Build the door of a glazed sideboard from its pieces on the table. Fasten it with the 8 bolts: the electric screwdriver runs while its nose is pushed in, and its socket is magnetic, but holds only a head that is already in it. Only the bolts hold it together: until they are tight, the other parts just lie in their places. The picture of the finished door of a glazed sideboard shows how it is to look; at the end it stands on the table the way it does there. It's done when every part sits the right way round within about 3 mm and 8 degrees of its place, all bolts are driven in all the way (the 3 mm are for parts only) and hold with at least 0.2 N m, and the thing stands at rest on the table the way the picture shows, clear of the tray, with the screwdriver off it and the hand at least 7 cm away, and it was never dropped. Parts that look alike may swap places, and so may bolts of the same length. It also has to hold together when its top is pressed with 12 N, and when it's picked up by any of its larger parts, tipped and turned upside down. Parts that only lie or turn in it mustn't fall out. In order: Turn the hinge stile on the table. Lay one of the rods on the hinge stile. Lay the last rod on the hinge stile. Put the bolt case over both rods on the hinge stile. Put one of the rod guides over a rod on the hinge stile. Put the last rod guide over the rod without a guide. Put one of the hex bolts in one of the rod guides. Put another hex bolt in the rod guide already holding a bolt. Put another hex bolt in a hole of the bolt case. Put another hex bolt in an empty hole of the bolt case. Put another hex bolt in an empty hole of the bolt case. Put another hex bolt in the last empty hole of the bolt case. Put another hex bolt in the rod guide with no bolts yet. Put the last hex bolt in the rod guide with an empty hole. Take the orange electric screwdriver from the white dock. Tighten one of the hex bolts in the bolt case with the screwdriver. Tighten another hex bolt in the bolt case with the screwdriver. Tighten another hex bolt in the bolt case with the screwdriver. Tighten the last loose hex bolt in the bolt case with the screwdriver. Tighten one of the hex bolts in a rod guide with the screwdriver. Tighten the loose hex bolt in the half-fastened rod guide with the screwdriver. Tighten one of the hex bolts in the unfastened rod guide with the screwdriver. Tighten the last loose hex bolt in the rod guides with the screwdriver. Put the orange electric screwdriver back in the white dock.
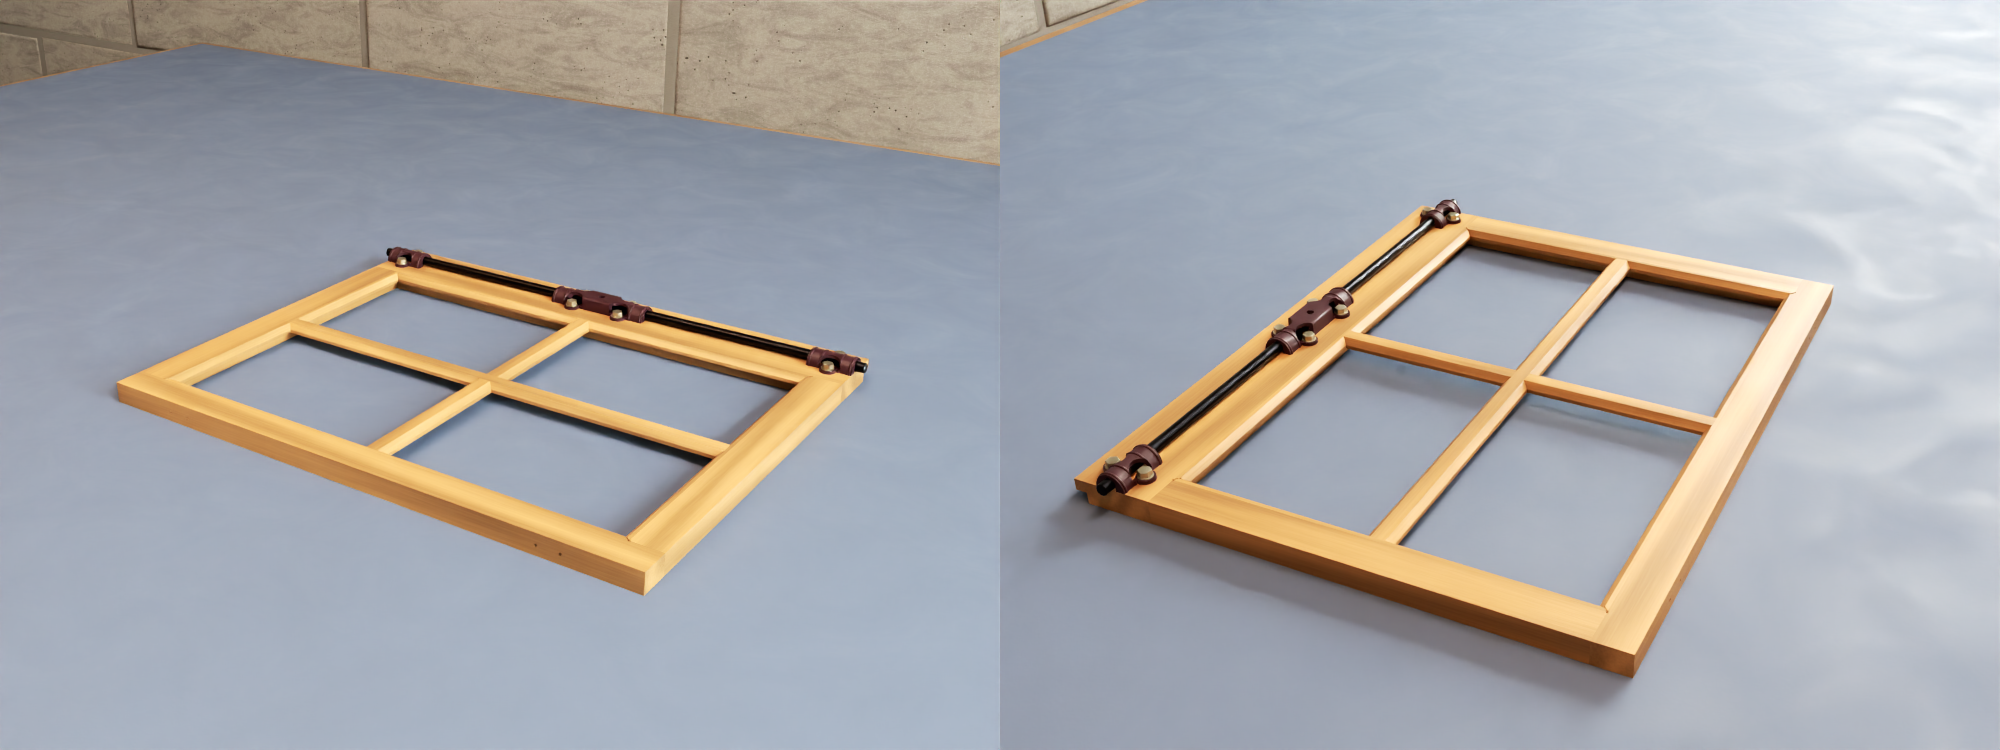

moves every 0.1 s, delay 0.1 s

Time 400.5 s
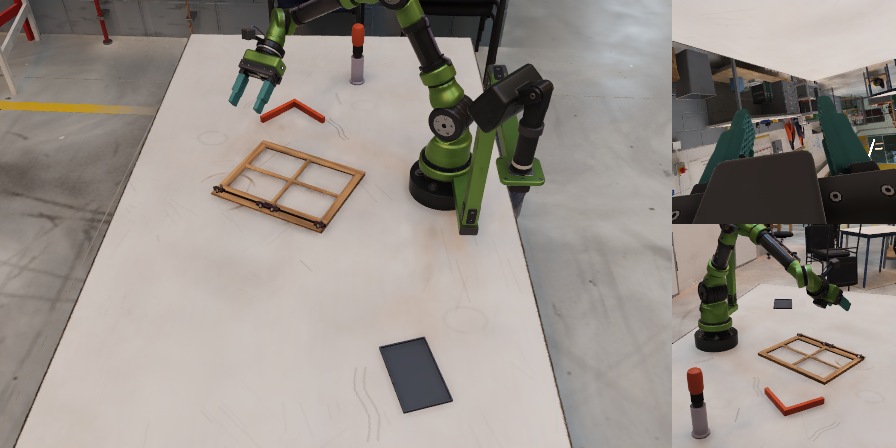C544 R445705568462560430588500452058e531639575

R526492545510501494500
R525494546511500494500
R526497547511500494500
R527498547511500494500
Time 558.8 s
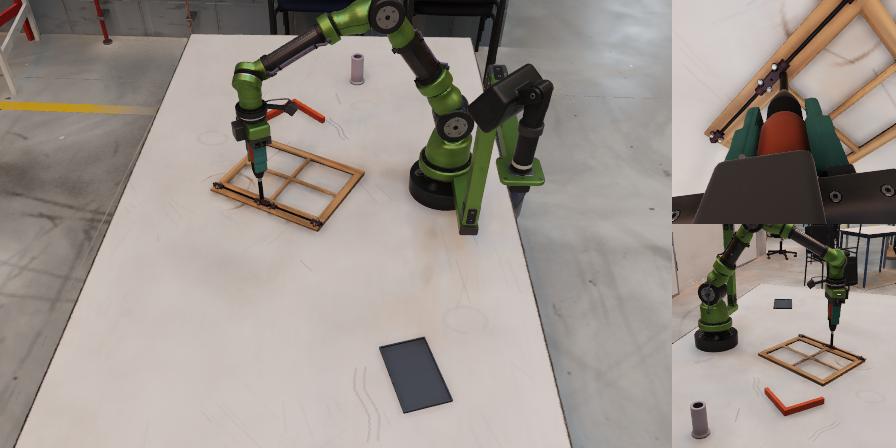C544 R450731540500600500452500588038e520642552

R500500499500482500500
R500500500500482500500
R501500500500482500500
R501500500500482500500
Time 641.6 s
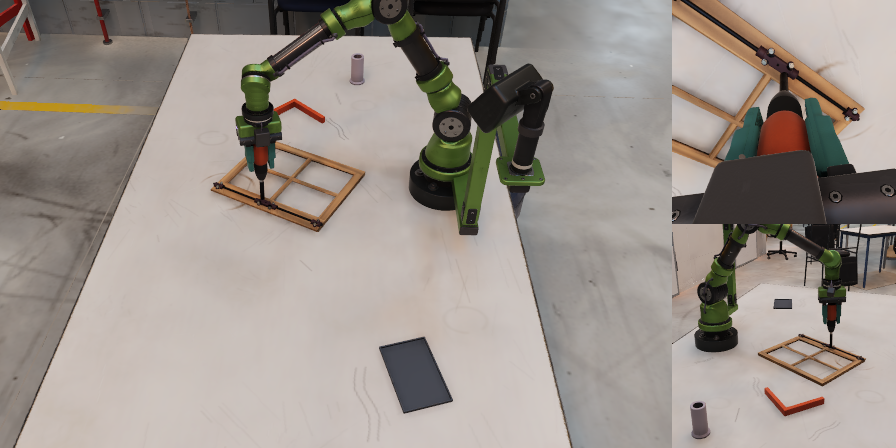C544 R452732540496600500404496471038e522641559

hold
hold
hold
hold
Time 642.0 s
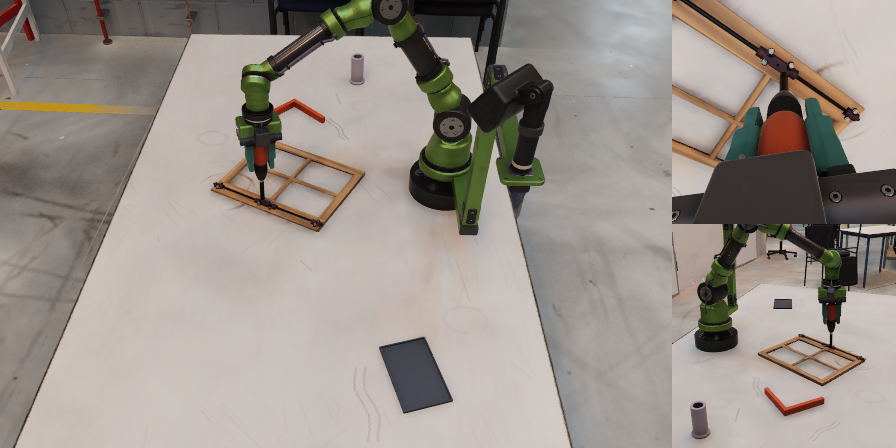C544 R452732540496600500404496471037e522641558

hold
hold
hold
hold
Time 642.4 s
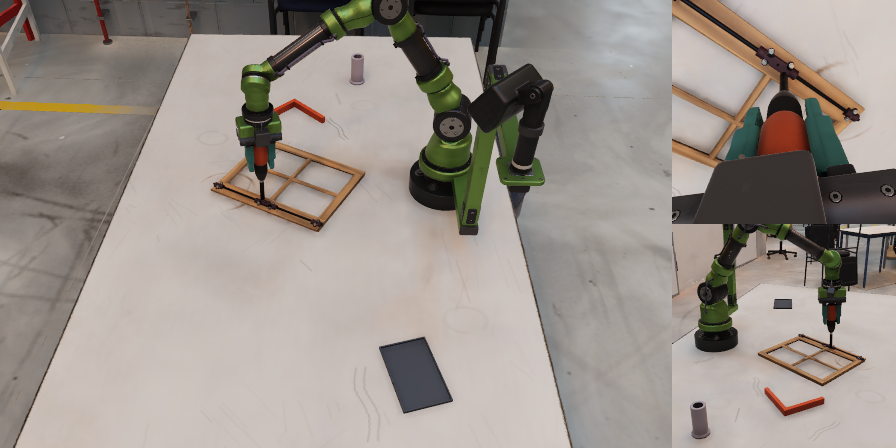C544 R452732540496600499404496471037e522641558

hold
hold
hold
hold
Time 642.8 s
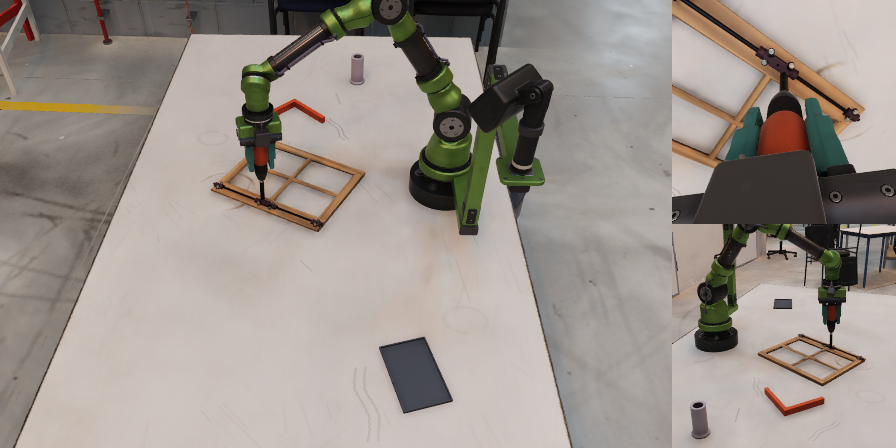C544 R452732540496600499404496471037e522641558

hold
hold
hold
hold
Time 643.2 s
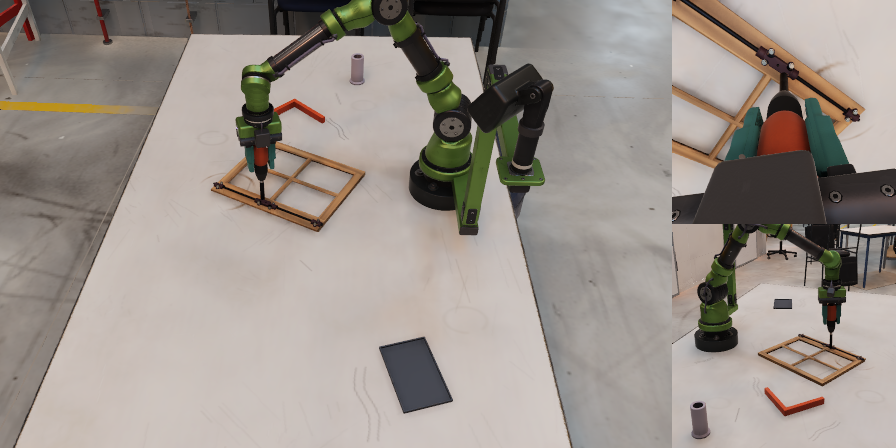C544 R452732540496600499404496471037e522641558

hold
hold
hold
hold
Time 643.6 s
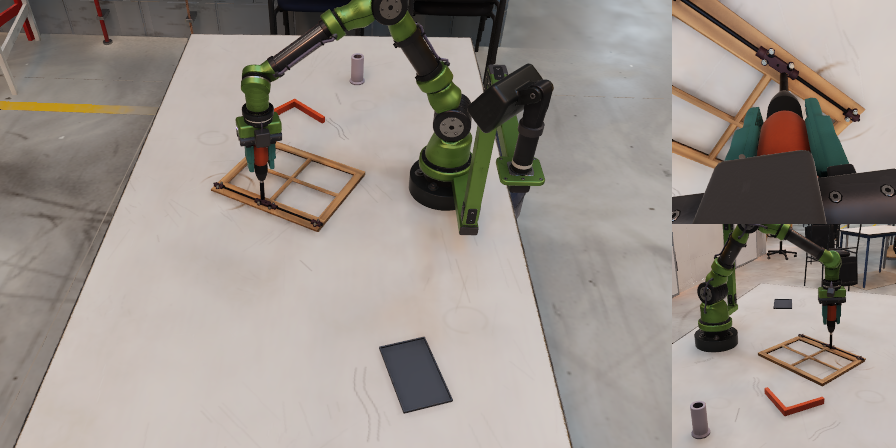C544 R452732540496600500405496470038e522641558

hold
hold
hold
hold
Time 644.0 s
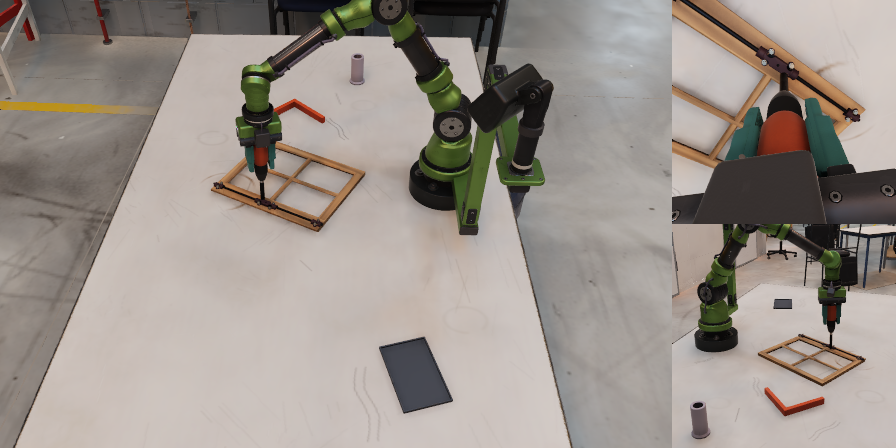C544 R452732540496600499404496471038e522641558

hold
hold
hold
hold
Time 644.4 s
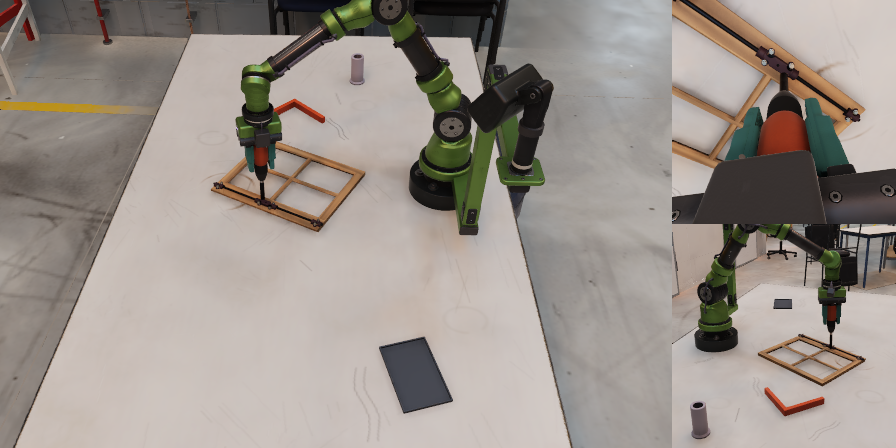C544 R452732540496600499404496471038e522641558

hold
hold
hold
hold
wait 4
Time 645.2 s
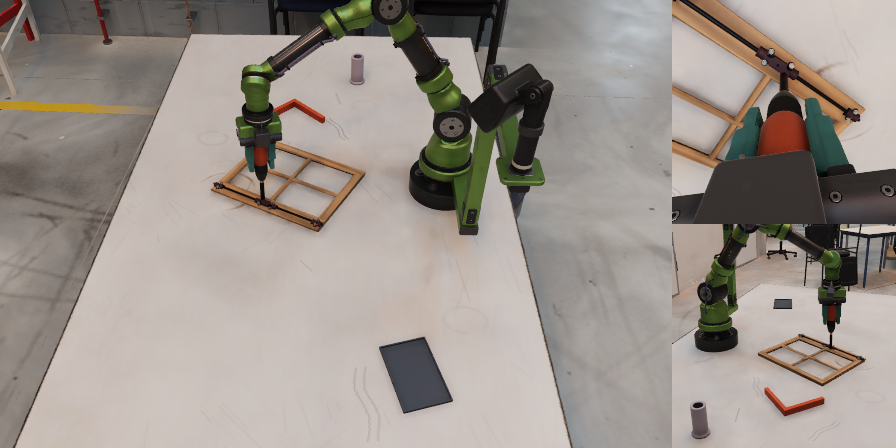C544 R452732540496600499404496471038e522641558

hold
hold
hold
hold
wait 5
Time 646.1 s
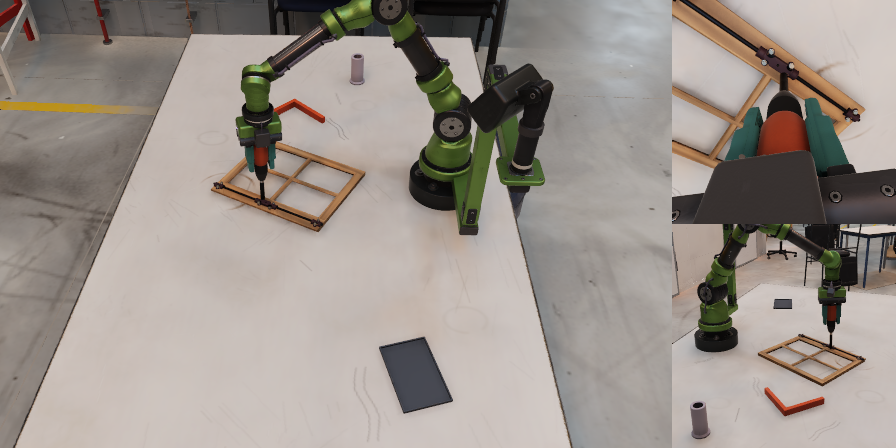C544 R452732540496600499404496471038e522641558

hold
hold
hold
hold
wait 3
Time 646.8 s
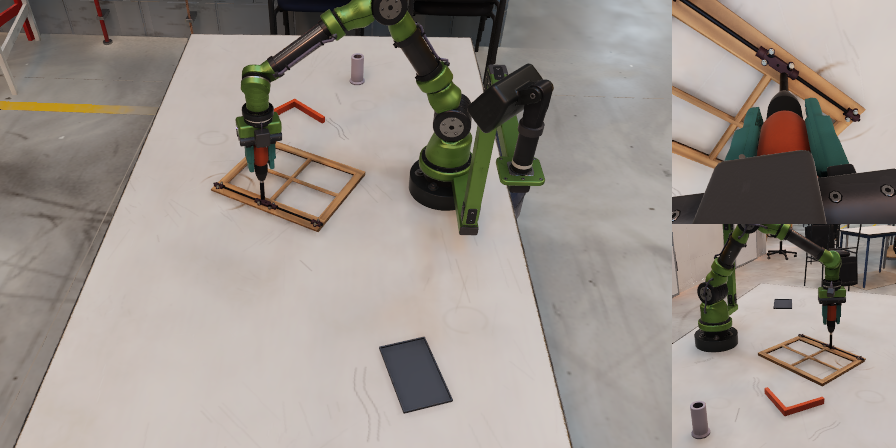C544 R452732540496600499404496471038e522641558

hold
hold
hold
hold
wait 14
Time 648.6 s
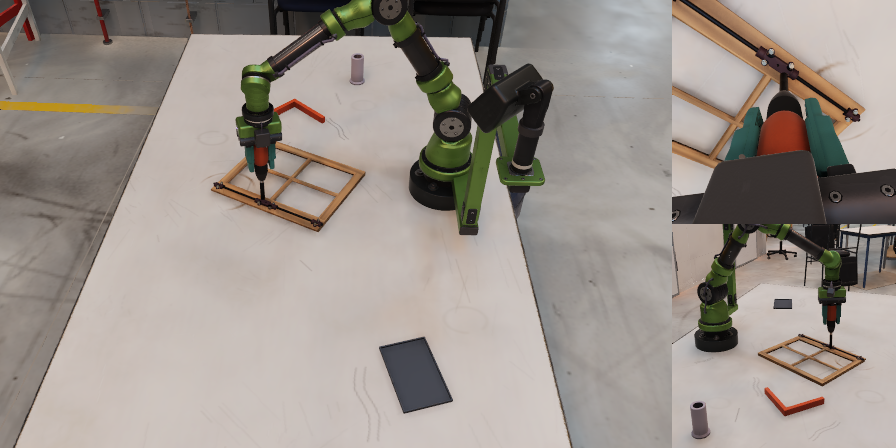C544 R452732540496600499404496471038e522641558

hold
hold
hold
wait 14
R504504501501497496500
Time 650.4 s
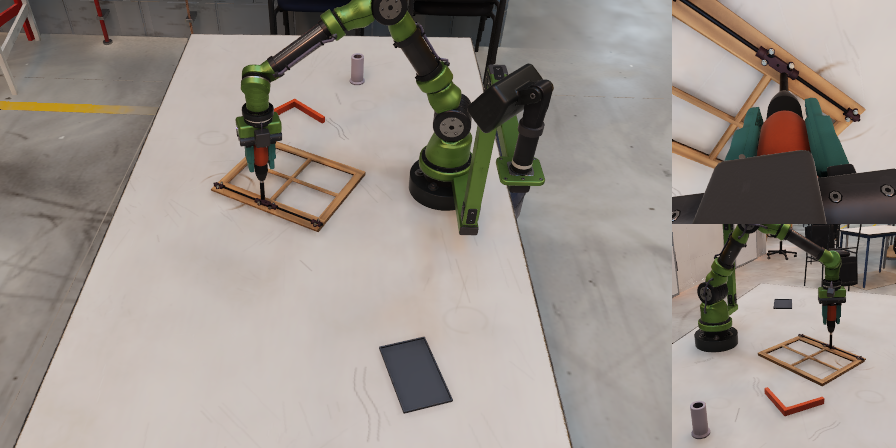C544 R452732540496600499404496471038e522641558

R503502500501493496500
R502501500501492497500
R500501500500492497500
R499500500500492497500
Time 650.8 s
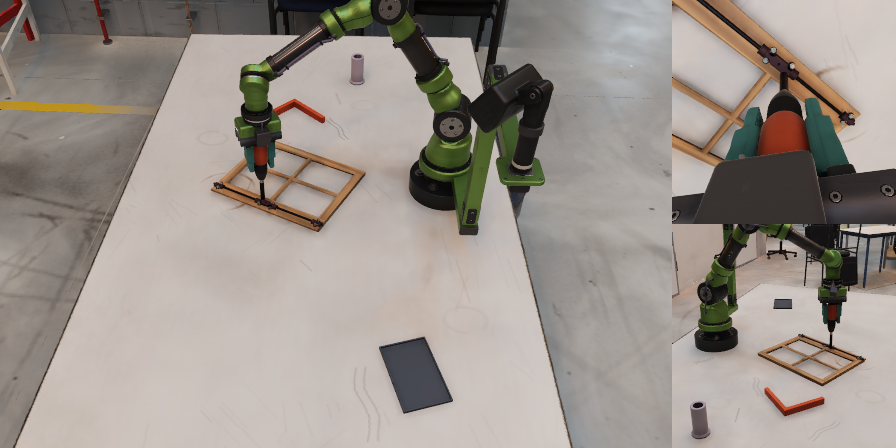C544 R451732540498600500408498461037e521642559

R498500499500491498500
R499500499500491499500
R500500500500493500500
R500500500500496500500
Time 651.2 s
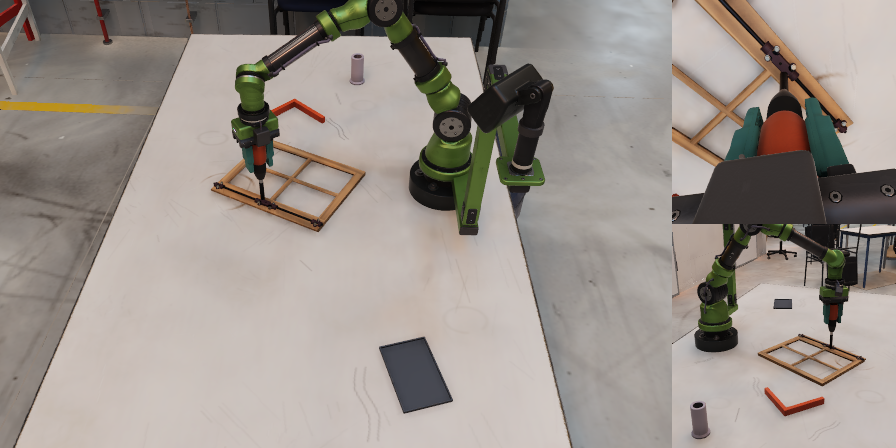C544 R451731540499600500413500450038e520643559

hold
hold
hold
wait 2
R500501500
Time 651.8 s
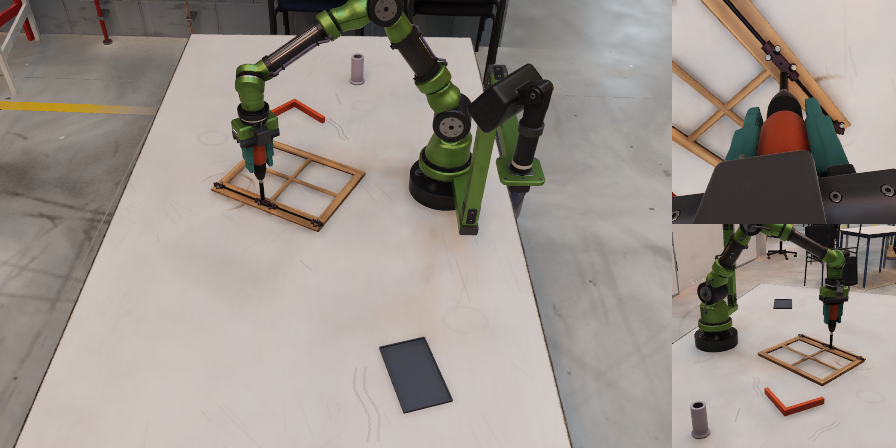C544 R451731540500600500414500449037e520643559

R500502500
R500504500
R500505500
R500505500
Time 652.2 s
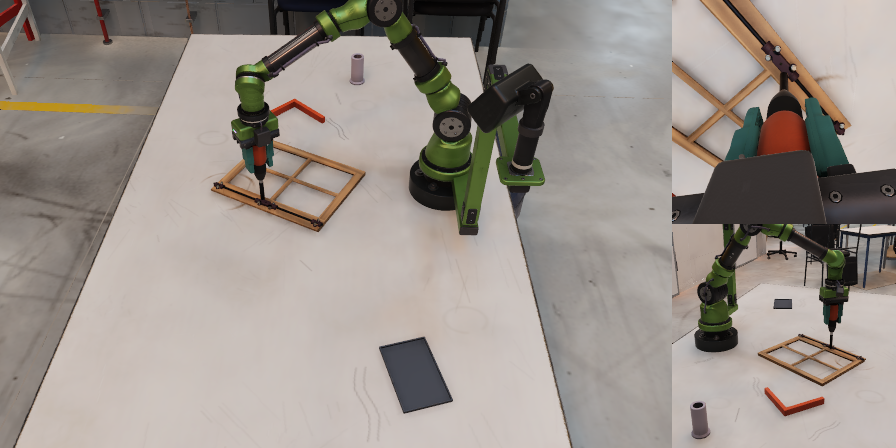C544 R451732540500600500414500449037e519643559

R500506500
R500506500
R501506500
hold
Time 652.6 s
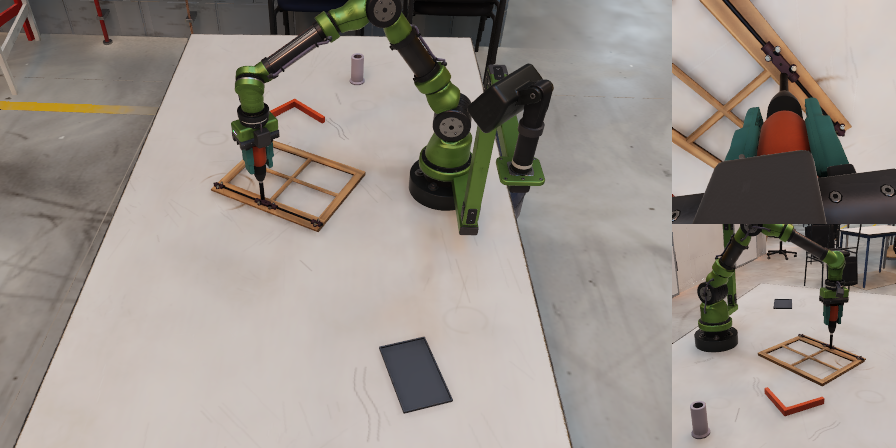C544 R451732540500600501414500449037e519643559

hold
hold
R500506500
hold
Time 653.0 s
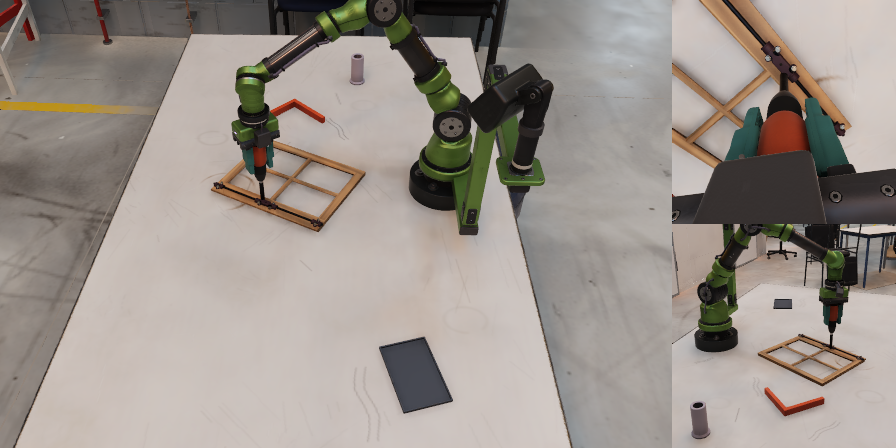C544 R451732540500600501414500449037e519643559

hold
hold
R501506500499500501500
hold
